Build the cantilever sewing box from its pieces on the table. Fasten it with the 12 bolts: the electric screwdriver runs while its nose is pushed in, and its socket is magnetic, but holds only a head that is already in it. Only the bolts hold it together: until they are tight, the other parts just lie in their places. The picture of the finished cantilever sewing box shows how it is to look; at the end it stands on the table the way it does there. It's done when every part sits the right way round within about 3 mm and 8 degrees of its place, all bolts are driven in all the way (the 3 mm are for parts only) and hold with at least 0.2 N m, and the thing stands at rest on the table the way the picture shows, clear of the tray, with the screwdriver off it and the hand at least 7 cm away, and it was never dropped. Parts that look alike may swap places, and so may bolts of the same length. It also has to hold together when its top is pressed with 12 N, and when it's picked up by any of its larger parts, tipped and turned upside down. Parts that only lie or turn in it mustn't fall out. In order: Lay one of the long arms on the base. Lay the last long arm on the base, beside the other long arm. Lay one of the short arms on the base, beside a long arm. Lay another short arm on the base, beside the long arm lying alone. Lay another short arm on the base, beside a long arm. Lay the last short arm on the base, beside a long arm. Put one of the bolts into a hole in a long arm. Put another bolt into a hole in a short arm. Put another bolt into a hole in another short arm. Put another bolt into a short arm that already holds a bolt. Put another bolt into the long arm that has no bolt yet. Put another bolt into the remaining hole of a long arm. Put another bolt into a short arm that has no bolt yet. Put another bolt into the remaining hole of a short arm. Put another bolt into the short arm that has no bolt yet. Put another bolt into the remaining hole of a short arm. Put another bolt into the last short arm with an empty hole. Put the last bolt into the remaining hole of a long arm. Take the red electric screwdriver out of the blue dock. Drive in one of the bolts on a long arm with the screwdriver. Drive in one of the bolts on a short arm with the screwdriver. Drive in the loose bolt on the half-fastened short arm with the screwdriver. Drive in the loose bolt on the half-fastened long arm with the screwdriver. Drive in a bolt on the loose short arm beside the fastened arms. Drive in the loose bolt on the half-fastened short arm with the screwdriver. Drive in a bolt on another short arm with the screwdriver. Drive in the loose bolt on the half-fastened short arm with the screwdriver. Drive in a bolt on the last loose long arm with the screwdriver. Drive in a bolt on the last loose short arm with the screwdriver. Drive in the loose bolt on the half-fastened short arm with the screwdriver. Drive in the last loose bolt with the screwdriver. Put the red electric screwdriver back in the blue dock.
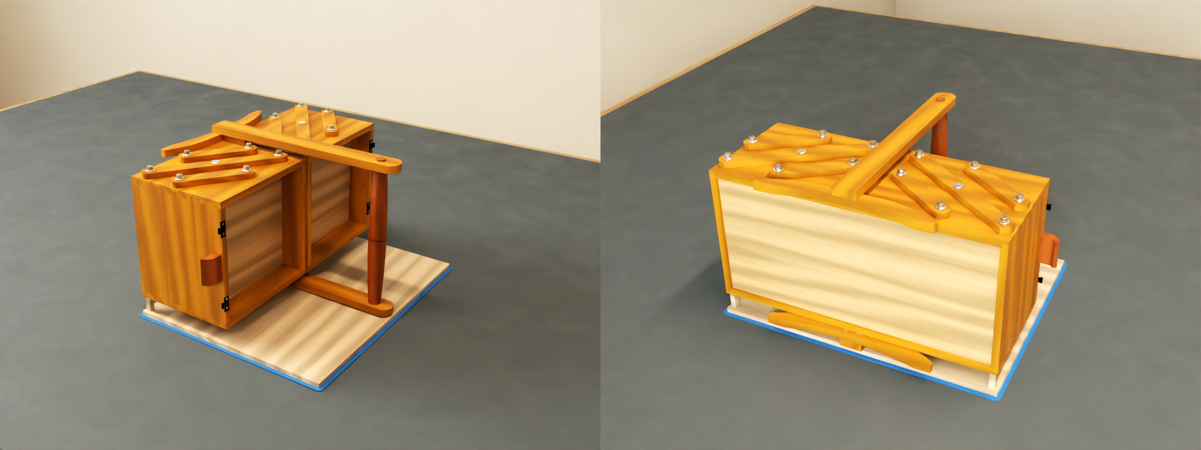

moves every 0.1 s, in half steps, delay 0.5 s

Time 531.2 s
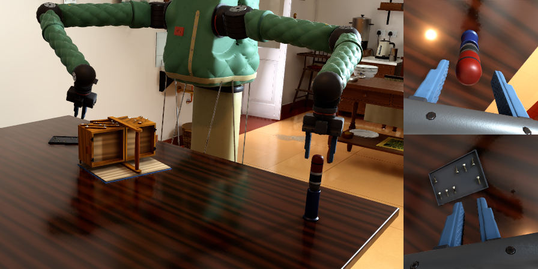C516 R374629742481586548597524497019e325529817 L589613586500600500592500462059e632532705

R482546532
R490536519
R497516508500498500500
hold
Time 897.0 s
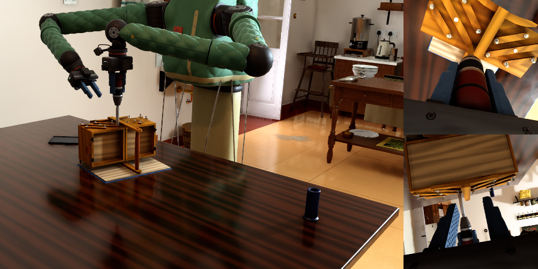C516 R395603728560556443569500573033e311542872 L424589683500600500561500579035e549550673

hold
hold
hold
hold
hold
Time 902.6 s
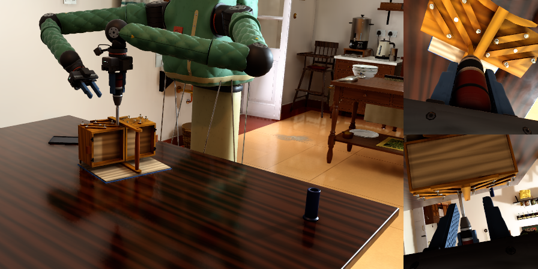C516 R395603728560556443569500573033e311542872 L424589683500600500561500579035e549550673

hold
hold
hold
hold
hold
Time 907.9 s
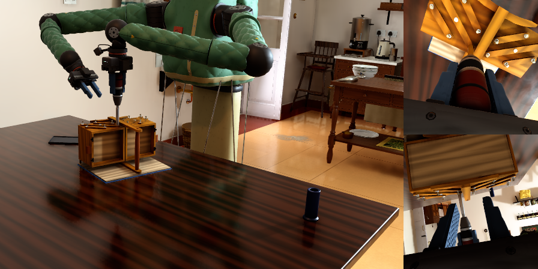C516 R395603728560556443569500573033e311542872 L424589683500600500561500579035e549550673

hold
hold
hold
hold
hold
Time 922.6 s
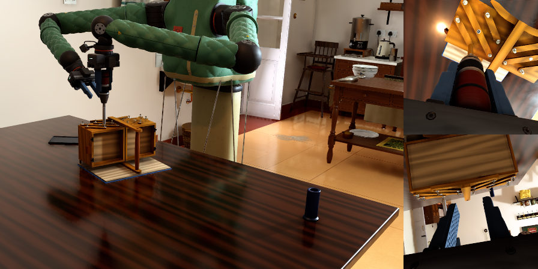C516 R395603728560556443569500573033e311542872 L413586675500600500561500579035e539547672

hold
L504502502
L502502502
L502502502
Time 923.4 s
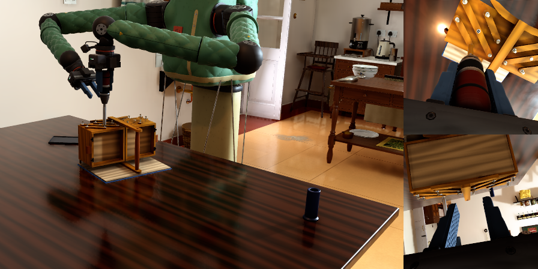C516 R395603728560556443569500573033e311542872 L414586675499600500561501579035e540548672

hold
hold
L502500502
hold
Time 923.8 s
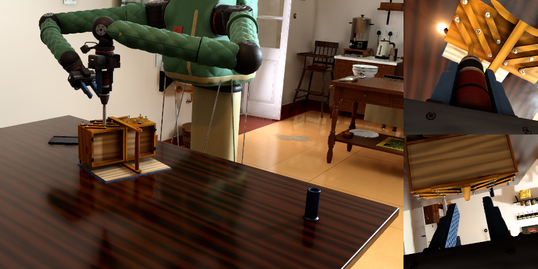C516 R395603728560556443569500573033e311542872 L414587675499600500561500579035e539548672

hold
hold
hold
L502498502
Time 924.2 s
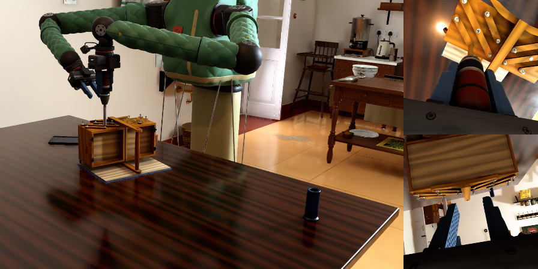C516 R395603728560556443569500573033e311542872 L414587675500600500561500579035e539548672

hold
L502498502
hold
hold
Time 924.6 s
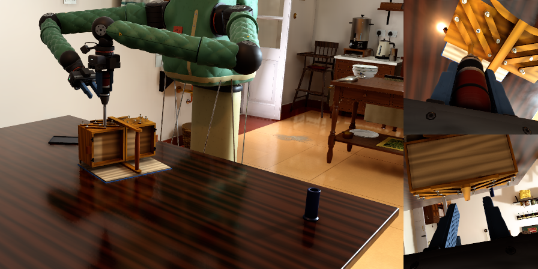C516 R395603728560556443569500573033e311542872 L414587675500600500561500579035e539548672

hold
hold
hold
hold
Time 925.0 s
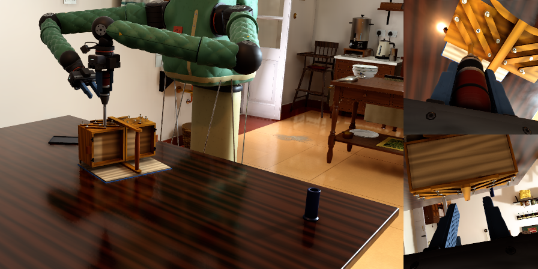C516 R395603728560556443569500573033e311542872 L414587675500600500561500579035e539548672

hold
hold
hold
hold
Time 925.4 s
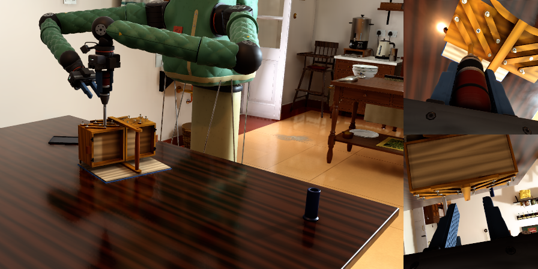C516 R395603728560556443569500573033e311542872 L414587675500600500561500579035e539548672

L504496502
L506486501
L506476501
L508472499
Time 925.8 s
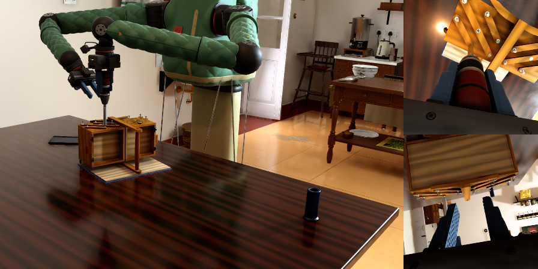C516 R395603728560556443569500573033e311542872 L414587675500600500561500579035e539548672

L510476499
hold
hold
hold
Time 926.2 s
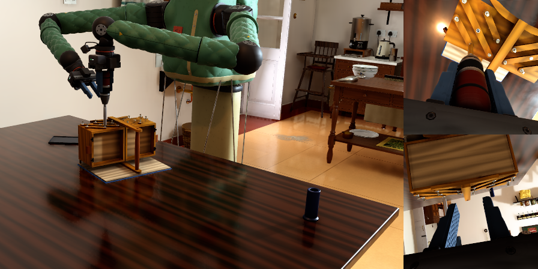C516 R395603728560556443569500573033e311542872 L414586675500600500561500579035e540548672

hold
hold
hold
hold
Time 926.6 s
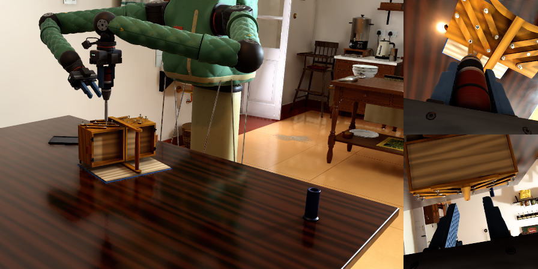C516 R395602728560556443569500573033e311541872 L415582675500600500561500579035e541546672

hold
hold
hold
hold
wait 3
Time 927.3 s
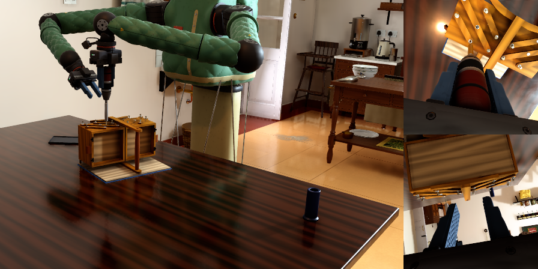C516 R395603728560556443569500573033e311542872 L415583675500600500561500579035e540546672

hold
hold
hold
hold
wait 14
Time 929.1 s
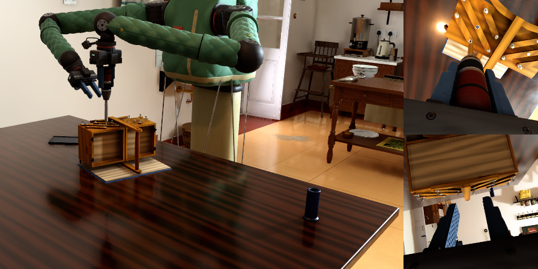C516 R395603728560556443569500573033e311542872 L415583675500600500561500579035e540546672

hold
hold
hold
hold
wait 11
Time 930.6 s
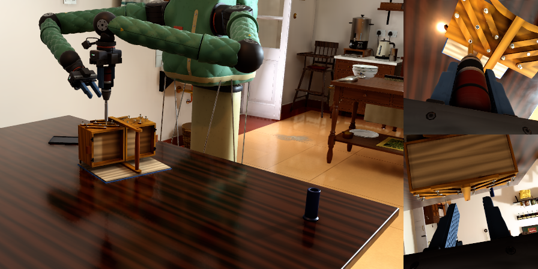C516 R395603728560556443569500573033e311542872 L415583675500600500561500579035e540546672

hold
hold
hold
hold
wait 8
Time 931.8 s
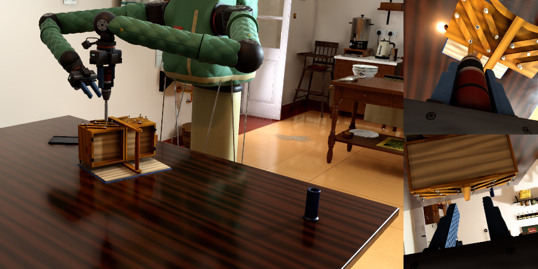C516 R395603728560556443569500573033e311542872 L415583675500600500561500579035e540546672

hold
hold
hold
hold
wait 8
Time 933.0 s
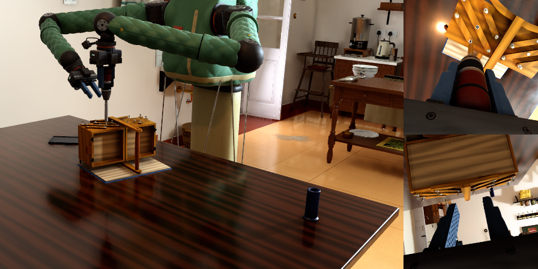C516 R395603728560556443569500573033e311542872 L415583675500600500561500579035e540546672

hold
hold
hold
hold
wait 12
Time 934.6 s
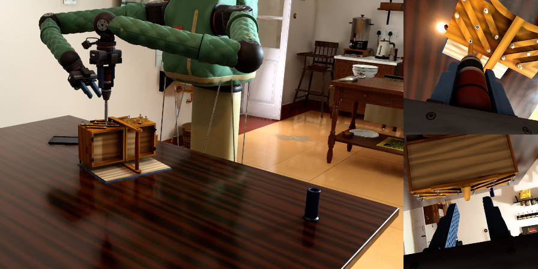C516 R395603728560556443569500573033e311542872 L415583675500600500561500579035e540546672

hold
hold
hold
hold
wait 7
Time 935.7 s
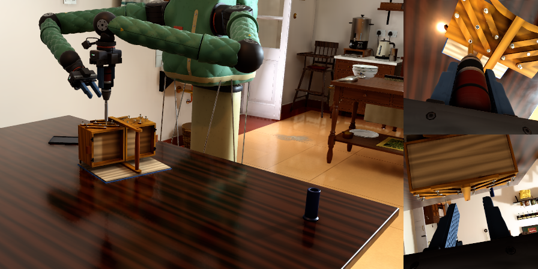C516 R395603728560556443569500573033e311542872 L415583675500600500561500579035e540546672

hold
hold
hold
hold
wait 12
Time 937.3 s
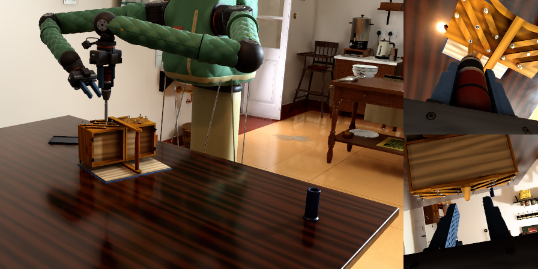C516 R395603728560556443569500573033e311542872 L415583675500600500561500579035e540546672

hold
hold
hold
hold
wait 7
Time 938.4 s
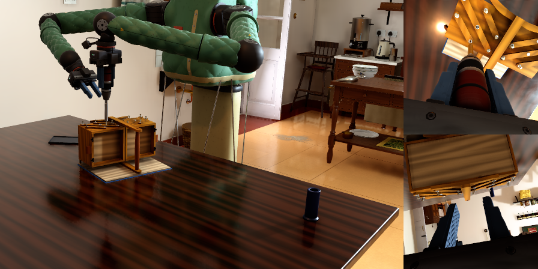C516 R395603728560556443569500573033e311542872 L415583675500600500561500579035e540546672

hold
hold
hold
hold
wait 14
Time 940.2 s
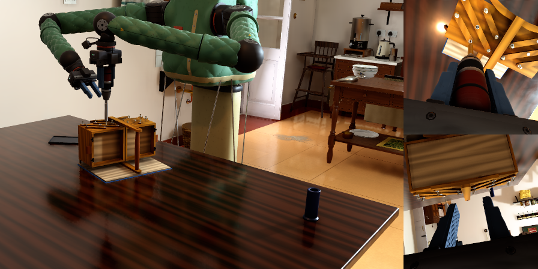C516 R395603728560556443569500573033e311542872 L415583675500600500561500579035e540546672

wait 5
L498500504500500502500
L495508507
L495512507500500502500
L498510502
L500508500
L502510502
L502508502
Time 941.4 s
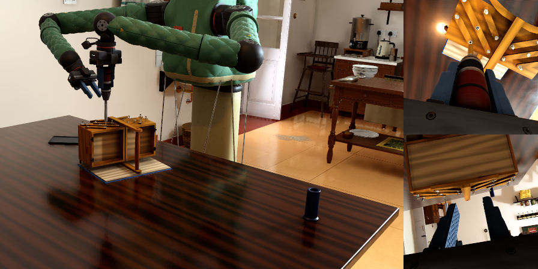C516 R395603728560556443569500573033e311542872 L415583675499600501561500579035e540547672

L502508500
L502508500e492502501
L504508500
L504508498
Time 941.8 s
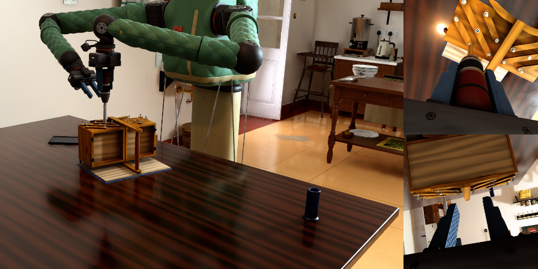C516 R395603728560556443569500573033e311542872 L414585675499600501561500579035e540548672

L505510495
hold
hold
L504512500
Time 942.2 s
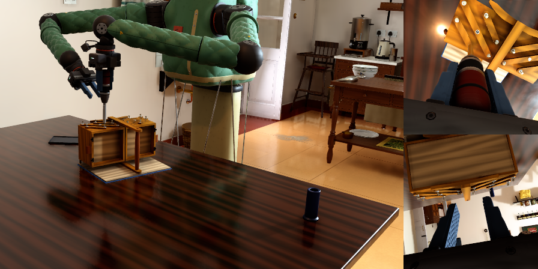C516 R395603728560556443569500573033e311542872 L414585675498600501561500579035e540548672

hold
hold
L506514499
hold
